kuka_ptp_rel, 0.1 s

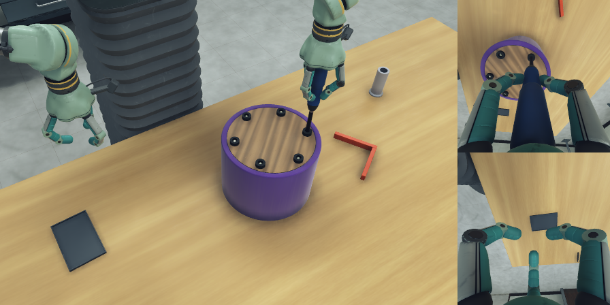R joints 97 57 -105 118 -120 97 -114, 426 -289 288, 0 0 -100, 82 -58 0, 44, tips 0 -30 133, 26 15 133, -26 15 132. L joints 97 31 -99 73 -115 101 55, 606 207 332, 4 -2 -100, 71 71 2, 21, tips 0 18 146, 20 -14 147, -11 -6 145. Torso joints 483. Base. Camera 1130 -341 973, -56 34 -76, 51 86 0

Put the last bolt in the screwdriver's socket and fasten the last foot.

R: PTP_REL {A1 -0.01, A2 -0.07, A3 0.00, A4 -0.11, A5 0.03, A6 0.00, A7 -0.05}
L: PTP_REL {A1 -0.15, A2 -0.07, A3 -0.01, A4 -0.21, A5 0.00, A6 -0.12, A7 -0.08}
L: GRIP(6.1)
